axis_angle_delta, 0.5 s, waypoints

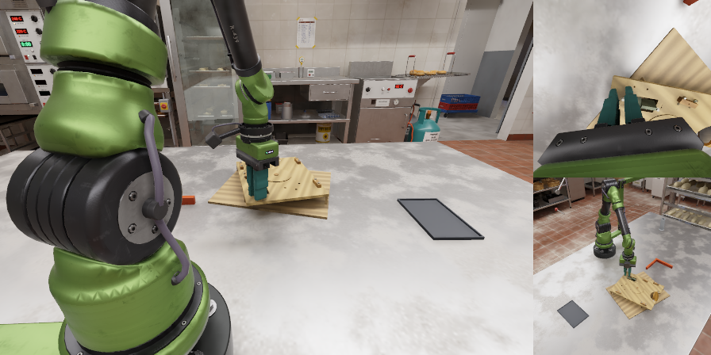R 314 -115 50, 0 0 -100, 85 53 0, 14. Camera -174 -122 314, 90 -2 -43, -3 -100 -1

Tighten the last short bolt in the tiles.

position: -0.4 -0.4 0.1; rotation: 0.00 0.00 1.00 29.5
